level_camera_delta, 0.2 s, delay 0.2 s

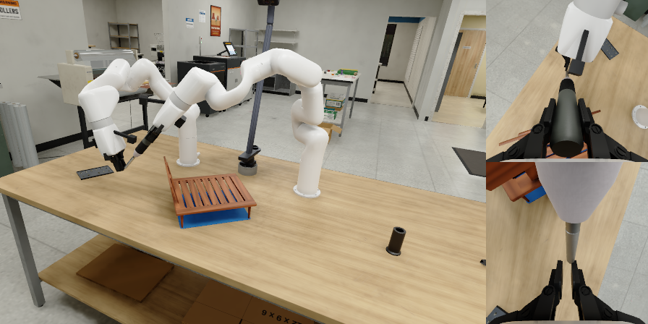R -444 465 1035, 31 95 -5, -17 1 -98, 12. L -299 326 1007, -63 77 10, -6 -17 98, 32. Camera 646, 2 38 92, 100 -5 0

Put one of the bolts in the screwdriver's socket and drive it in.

R499501501500500500497 L501498503500500500468
